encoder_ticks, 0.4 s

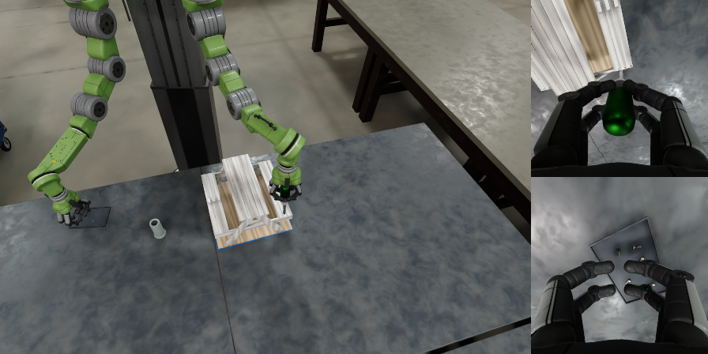R joints 20 9 42 29 154 95 -29, 534 -348 795, 2 5 -100, -94 34 0, 11, tips 19 -14 131, 18 14 131, -18 13 131, -18 -13 131. L joints 30 36 28 45 54 -140 -66, 575 477 1014, 0 0 -100, 0 100 0, 9, tips 20 12 143, 18 -13 143, -18 -11 143, -18 13 143. Torso joints 795. Base. Camera 1208 404 1909, -62 1 -78, 0 100 0
2276,2154,2520,2375,3803,3131,1716,11,19,-14,131,18,14,131,-18,13,131,-18,-13,131,2384,2454,2368,2562,2661,455,1301,9,20,12,143,18,-13,143,-18,-11,143,-18,13,143,795,0,0,2048

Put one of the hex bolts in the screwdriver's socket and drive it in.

2276,2154,2521,2376,3803,3131,1716,11,19,-13,131,18,14,131,-18,13,131,-18,-13,131,2388,2442,2374,2569,2670,455,1300,0,18,-4,134,18,15,128,-18,13,128,-18,-15,127,795,0,0,2048
